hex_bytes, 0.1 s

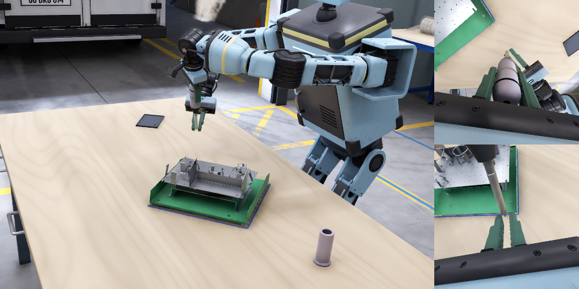R -35 651 1691, -11 67 -74, -99 -1 13, 12. L -44 505 1615, 7 92 38, -44 -32 84, 36. Base. Camera 1546, 2 39 92, 100 -6 0

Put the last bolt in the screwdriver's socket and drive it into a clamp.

7E581D7988167DE818EB18147E07C4811825809FFF800800800
